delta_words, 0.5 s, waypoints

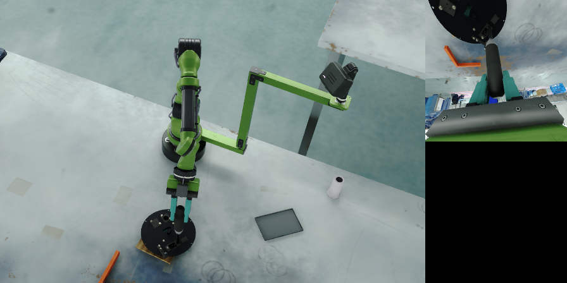R 21 1419 935, -6 81 -58, 99 0 -10, 31. Camera 2383, 6 75 66, 100 -9 0

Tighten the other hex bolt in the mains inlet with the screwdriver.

R down 6 tipaway 0 close 31
